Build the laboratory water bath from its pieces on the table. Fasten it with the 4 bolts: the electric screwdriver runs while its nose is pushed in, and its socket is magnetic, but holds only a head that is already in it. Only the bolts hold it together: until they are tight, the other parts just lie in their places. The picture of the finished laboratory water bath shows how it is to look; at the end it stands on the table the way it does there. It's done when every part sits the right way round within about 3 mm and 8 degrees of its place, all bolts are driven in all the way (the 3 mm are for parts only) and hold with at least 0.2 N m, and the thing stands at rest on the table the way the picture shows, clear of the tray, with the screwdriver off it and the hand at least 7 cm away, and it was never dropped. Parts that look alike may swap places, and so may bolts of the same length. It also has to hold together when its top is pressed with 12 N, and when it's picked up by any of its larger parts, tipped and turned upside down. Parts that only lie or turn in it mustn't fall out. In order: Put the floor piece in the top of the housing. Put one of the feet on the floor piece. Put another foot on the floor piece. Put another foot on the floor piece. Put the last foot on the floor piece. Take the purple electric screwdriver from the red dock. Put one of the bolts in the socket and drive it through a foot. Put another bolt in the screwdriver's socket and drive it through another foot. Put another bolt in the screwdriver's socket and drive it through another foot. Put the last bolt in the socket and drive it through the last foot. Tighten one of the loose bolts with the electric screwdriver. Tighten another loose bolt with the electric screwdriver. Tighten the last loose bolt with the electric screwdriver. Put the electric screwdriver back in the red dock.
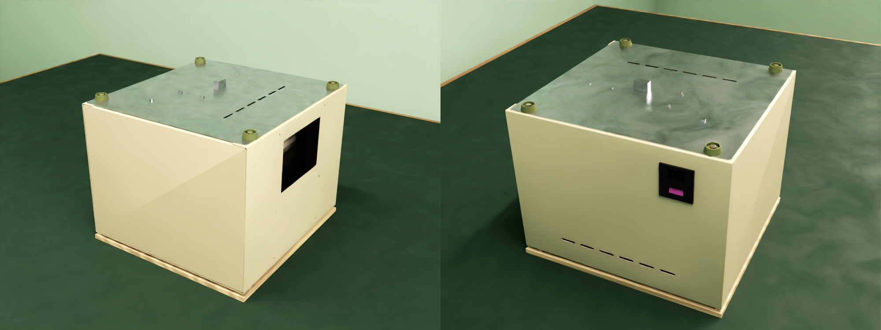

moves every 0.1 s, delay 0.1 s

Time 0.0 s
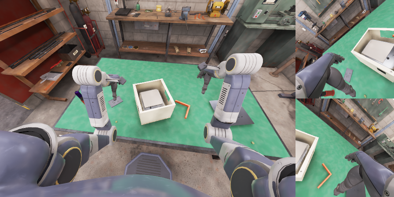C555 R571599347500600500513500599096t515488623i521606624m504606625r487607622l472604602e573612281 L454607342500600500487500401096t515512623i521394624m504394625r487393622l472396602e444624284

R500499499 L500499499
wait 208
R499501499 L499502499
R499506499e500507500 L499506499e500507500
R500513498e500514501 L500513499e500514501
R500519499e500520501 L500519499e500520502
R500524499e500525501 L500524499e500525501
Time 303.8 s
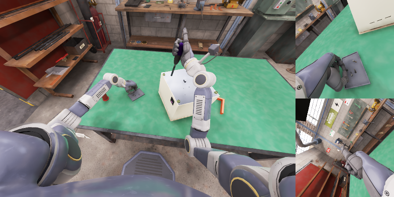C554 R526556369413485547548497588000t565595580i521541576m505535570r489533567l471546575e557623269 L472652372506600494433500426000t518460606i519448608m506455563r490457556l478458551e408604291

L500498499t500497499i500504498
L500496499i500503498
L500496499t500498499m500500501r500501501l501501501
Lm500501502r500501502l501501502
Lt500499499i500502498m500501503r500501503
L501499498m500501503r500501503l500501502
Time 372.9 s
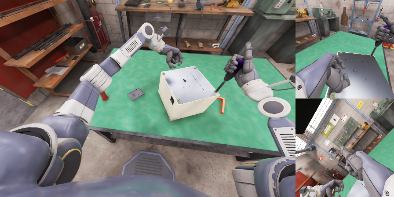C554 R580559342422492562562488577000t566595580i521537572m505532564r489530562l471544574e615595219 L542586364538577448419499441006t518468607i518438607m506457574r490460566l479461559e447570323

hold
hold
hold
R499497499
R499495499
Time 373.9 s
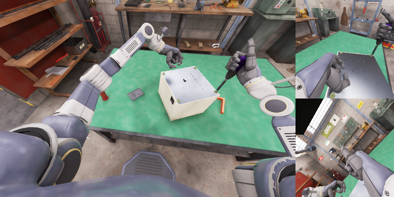C554 R580555342422492562562489577000t566595580i521537572m505532564r489530562l471544574e617590219 L542587364538577448419499441006t518468607i518438607m506457574r490460566l479461559e447570323

R499491499500500500500e507486501
Re505491501
R499497498
R499498499
hold
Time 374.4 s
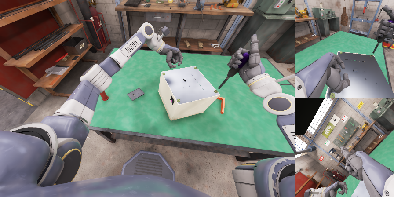C555 R579555343421491561561489578000t566595580i521537572m505532564r489530562l471544574e620588220 L540589365538577448420499440006t518468607i518438607m506457574r490460566l479461559e447572323

hold
hold
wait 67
R493497500503500499500 L495494498501501500500
R485494501506499500500 L491489498502503501500t500502499i500498500
R474491503509498500500 L479493499504506502500
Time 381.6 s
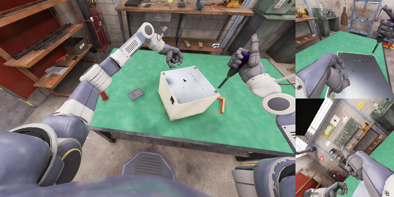C555 R578555344421490561561487578000t566595580i521537572m505532564r489530562l471544574e620588221 L540588365538577449420500440006t518468607i518438607m506457574r490460566l479461559e446572323

R465490505513498500500e507492524 L466503499507509503500t500503500i499498500
R457487507515497500500e504501536 L458512498508511504500
R453486509515497501500 L455517498508512505500t499502500i499498500
R452485509513497500500 L456521498509512504500t500501500
R453485507510497500500e497497548 L458525497509512503500t500502500i500498500e477509494
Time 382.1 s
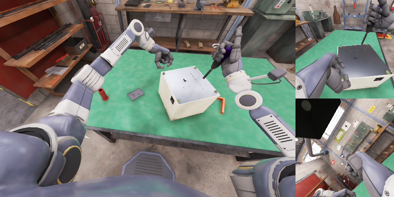C555 R559548347418476553558469576000t566595580i521537572m505532564r489530562l471544574e622587236 L522591365524585453411501455011t518472606i517435608m506457575r490460566l479461559e437573322

R454484507505497500500 L460528497509511503500
R454485508501497500500 L461529497509511503500t500502500i500498500
R456492514496497500500e494471548 L463532497509512503500
R459502521491496500500 L465535497509512502500t500502500i500498500
R470514527487496499500 L467537498509512502500
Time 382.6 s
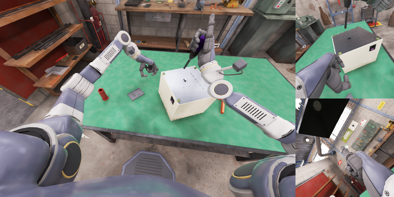C555 R534542353416471546554465577000t566595580i521537572m505532564r489530562l471544574e620579262 L500608364511593465403502475015t517474606i517432608m506457575r490460566l479461559e425580317

R482524530484497499500 L468537498509511501500
R491524527484498500500 L470537497510511501500
R494520522486498500500e495478515 L471538497510511501500t499501500i499499500e487514488
R496515515490499499500 L474537497508510501500
R497509510493499499500 L477535497507509501500
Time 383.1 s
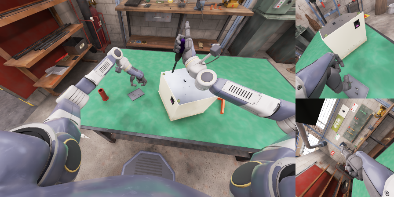C555 R525551367413483547549487586000t566595580i521537572m505532564r489530562l471544574e616566274 L484627363503598481400502498017t517475606i517431608m506457575r490460566l479461559e418588310

R499504505 L483532498506507501500
R500501500498500499500 L489528499504505501500
L494522499503503501500
L497516498
L498509498
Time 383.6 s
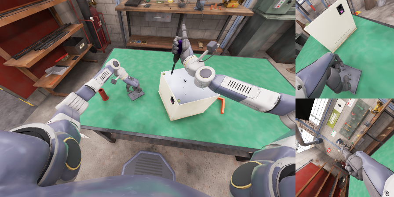C554 R524554370413487547549492587000t566595580i521537572m505532564r489530562l471544574e616562276 L475644364500600490401501510018t517476606i517430608m506457575r490460566l479461559e417594306

hold
hold
hold
hold
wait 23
L501501499
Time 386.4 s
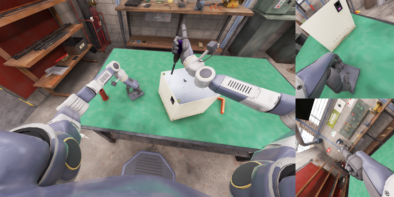C554 R524554370413487547549492587000t566595580i521537572m505532564r489530561l471544574e616562276 L475646363499600491401500510018t517476606i517430608m506457575r490460566l479461559e417595305

L502503499
L502505499
L502505500
L503504500
L503504499
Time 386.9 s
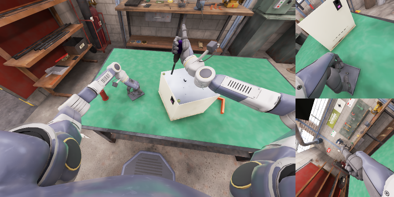C554 R524554370413487547549492587000t566595580i521537572m505532564r489530561l471544574e616562276 L476648364499600491400500510018t517476606i517430608m506457575r490460566l479461559e418595305

L502505499e502498503
L502505500
L501504501
L501504499
L500504499
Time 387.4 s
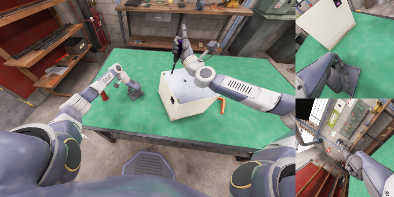C554 R524554370413487547549492587000t566595580i521537572m505532564r489530561l471544574e616562276 L477651364499600491400500510018t517476606i517430608m506457575r490460566l479461559e419595306

L499505499
L500499499
hold
Lt500501501
hold
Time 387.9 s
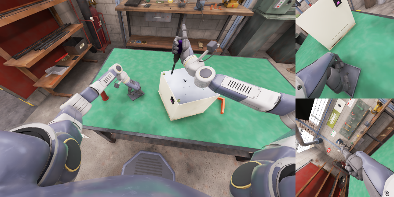C554 R524554370413487548549492587000t566595580i521537572m505532564r489530561l471544574e616562276 L477651365499600491400500510018t517476606i517430608m506457575r490460566l479461559e419595306

hold
hold
hold
hold
hold
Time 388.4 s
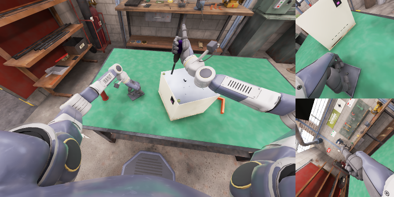C554 R524554370413487547549492587000t566595580i521537572m505532564r489530561l471544574e616562276 L477651364499600491401500510018t517476606i517430608m506457575r490460566l479461559e419595306

L500501498
L500503497t501500501
L500505497
L500499499
L500499499
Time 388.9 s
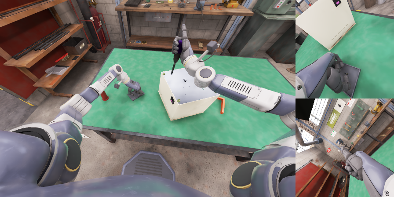C554 R524554370413487547549492587000t566595580i521537572m505532564r489530561l471544574e616562276 L477652364499600491400500510017t517476606i517430608m506457575r490460566l479461559e419596306

hold
hold
Lt499500500
hold
hold
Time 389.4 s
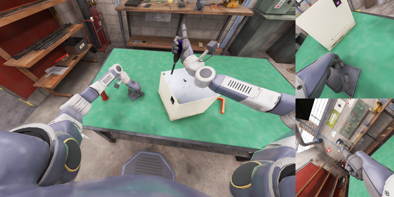C554 R524554370413487547549492587000t566595580i521537572m505532564r489530561l471544574e616562276 L477652364499600491401500510018t517476607i517430608m506457575r490460566l479461559e419596306

Lt500501500
hold
hold
hold
hold
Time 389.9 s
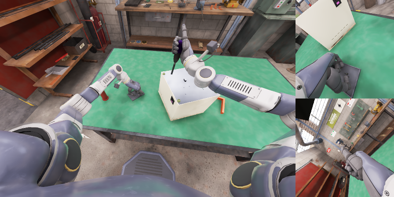C554 R524554370413487547549492587000t566595580i521537572m505532564r489530561l471544574e616562276 L477652364499600491401500510018t517476606i517430608m506457575r490460566l479461559e419596306

hold
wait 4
L500499498t501492500i501508500
Lt500494500i500501499
L499500498t500497499i500503499m500500498r500500499l500500499
Lt501497498i501504498m500500497r500500497l501500497
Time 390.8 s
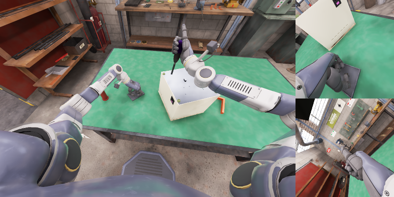C554 R524554370413487547549492587000t566595580i521537572m505532564r489530561l471544574e616562276 L477652364499600491401500510011t517471606i517434608m506457575r490460566l479461559e419596306

Lm500500497
Lt500497499m500500497r500500497l501499497
Lt500497500i500503500m500500497r500500497l500500497
Lt500497500i500503500m500500497r500500497l500500498
Lt500497500i500503500m500500497r500500497l500500498
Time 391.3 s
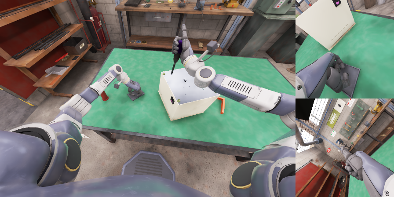C554 R524554370413487547549492587000t566595580i521537572m505532564r489530561l471544574e616562276 L477652364499600491401500510005t518468605i518438606m506457570r490460562l479461555e419596306

Lt500497499i500503499m500500497r500499497l500499498
Lt500497499i500503499m500500497l500499498
Li500503500m500500497r500499498l500499498
L500500499t500498500
Lt500498500i500502500m500499498r499499499l500499499
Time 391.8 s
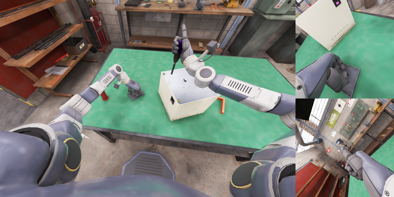C554 R524554370413487547549492587000t566595580i521537572m505532564r489530561l471544574e616562276 L477652364499600491401500510000t518463604i519443605m506457565r490459558l479460552e419596306

L500501499t500502502i500498502m500500510r500501509l500501508
Li499497502r500501509
L500501498t499504503
hold
Lt500501502i500501500
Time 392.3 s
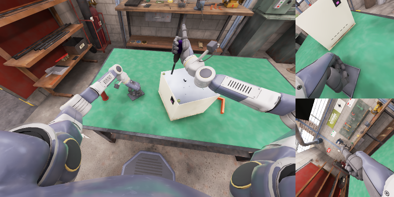C554 R524554370413487547549492587000t566595580i521537572m505532564r489530561l471544574e616562276 L477652364500600491401500510000t518463605i518441608m507457574r490460566l478461559e419596306

Lt501498500i501504498m500499498r500500498l500500498
Lt501496499i501506497m500500497r500500497l501500497
Lm500500497
Lt500499500i500502500m500500497r500500497l501499498
Lt500498500i500502500m500500497r500500497l500500498
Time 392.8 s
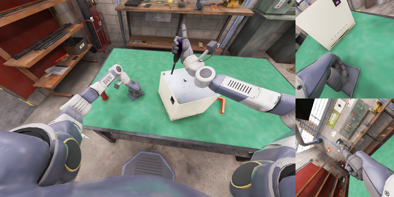C554 R524554370413487547549492587000t566595580i521537572m505532564r489530561l471544574e616562276 L477652364499600491401500510000t518459604i519446605m507457571r490460563l479460557e419596306

Lm500500497r500500497l500500498
L500500499i500503499m500500497r500500497l500500498
L500501499t500497499m500500497r500500497l500499498
Lt500497499m500500497l500499498
Lm500500497r500499498l500499498
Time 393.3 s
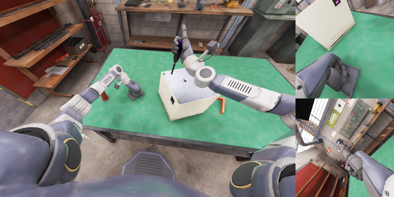C554 R524554370413487547549492587000t566595580i521537572m505532564r489530561l471544574e616562276 L477653364499600491401500510000t518459604i519447606m507457567r490460559l479460554e419596306

Lm500499498l500499498
Lt500497499i500503499m500499498
Lm500499499r499499499e545540487
hold
L496502496r499499499
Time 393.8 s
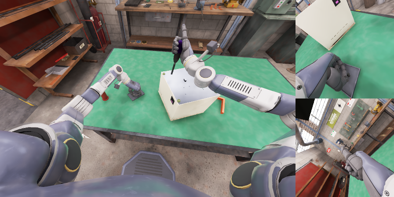C554 R524554370413487547549492587000t566595580i521537572m505532564r489530561l471544574e616562276 L478652364500600492401501511000t518459605i519447606m507456563r490459557l478458551e423600305

L496500496r500498499
L499495499
L500495499
L500493499
L501493499
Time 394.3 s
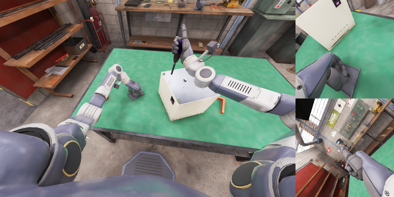C554 R524554370413487547549492587000t566595580i521537572m505532564r489530561l471544574e616562276 L477651364500600491401500510000t518459605i519447607m507455563r490457556l478458551e430607302

L500495499
hold
hold
L500499499
hold
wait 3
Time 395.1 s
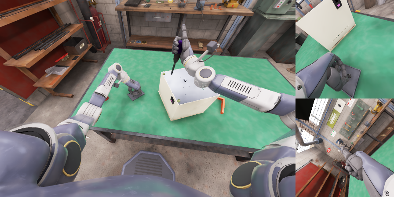C554 R524554370413487547549492587000t566595580i521537572m505532564r489530561l471544574e616562276 L477650364499600491401500510000t518459605i519447607m507455563r490457556l478458551e430606302

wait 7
Lt500499499i500501499m500500502r500501501l500500501
Lt500504501i500496500m500500504r500502504
Lt500509501i499492501m499501510r500502508l501502504
Lt500509502i499492501r500501505l501502507
Lt500506501
Lm500500502r500500502l500501504
Lm500500501
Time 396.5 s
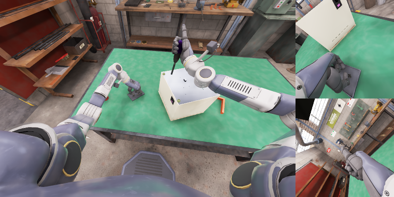C554 R524554370413487547549492587000t566595580i521537572m505532564r489530561l471544574e616562276 L477650364499600491401500510005t518467607i518439607m506456573r490459563l479460558e430606302

Lm500500501r500500502
Lr500500502
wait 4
L500495499
L500490499
L499487499
